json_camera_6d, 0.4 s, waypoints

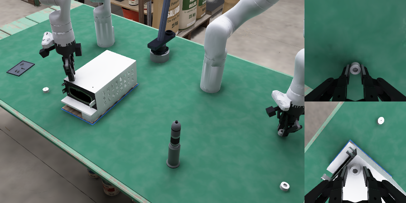R -318 -113 1147, -1 76 65, -15 -65 75, 38. L 497 103 1104, -1 76 65, -15 -65 75, 24. Camera 826, 1 -76 -65
{"right": {"position": [-0.318, -0.113, 1.147], "rotation": [-0.989, 0.092, -0.117, -0.149, -0.647, 0.748], "gripper": 0.038}, "left": {"position": [0.497, 0.103, 1.104], "rotation": [-0.988, 0.092, -0.122, -0.153, -0.647, 0.747], "gripper": 0.024}}

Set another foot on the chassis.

{"right": {"position": [-0.342, -0.146, 1.135], "rotation": [-0.951, 0.196, -0.238, -0.308, -0.623, 0.719], "gripper": 0.038}, "left": {"position": [0.473, 0.066, 1.079], "rotation": [-0.995, 0.055, -0.080, -0.097, -0.649, 0.754], "gripper": 0.000}}
